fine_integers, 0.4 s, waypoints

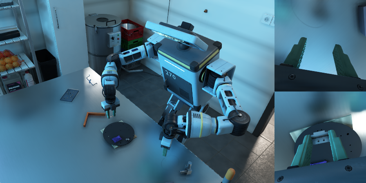R 531 -153 91, 0 4 -100, -99 12 1, 32. L 480 300 151, 0 0 -100, 86 50 0, 51. Base. Camera 1125 766 1113, -53 -60 -60, -77 63 5
53142,-15341,9114,-20696,23297,454,3189,47963,30045,15086,-15656,-27220,36,5093,0,0,0

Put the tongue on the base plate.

53701,-14380,5554,-21387,22596,377,2797,47951,30020,15098,-15702,-27197,45,5093,1,13,0
